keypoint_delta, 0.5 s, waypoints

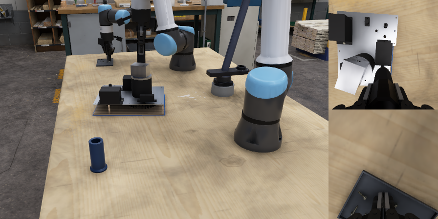R -333 481 1818, 1 100 0, 62 0 -79, 2. L -92 286 1237, -3 100 1, -6 -1 100, 34. Camera 510, 0 41 91, 100 0 0

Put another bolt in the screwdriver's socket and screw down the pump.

R500501500503500496498500503 L500505499502500492501500512
